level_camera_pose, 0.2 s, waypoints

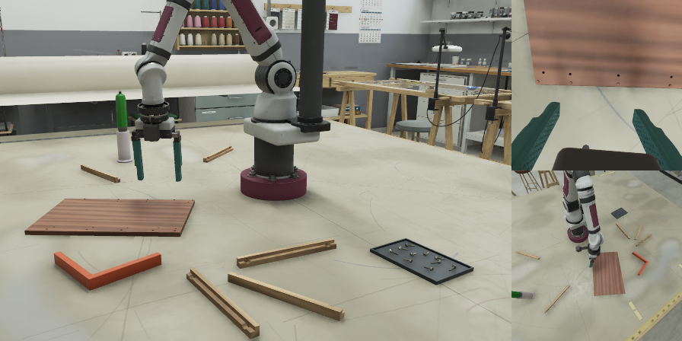R -227 313 1111, 1 99 13, -100 0 9, 80. Camera 379, 0 26 97, 100 0 0
R443578528501599513400500509080

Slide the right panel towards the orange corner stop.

R444582531500599514400500503080
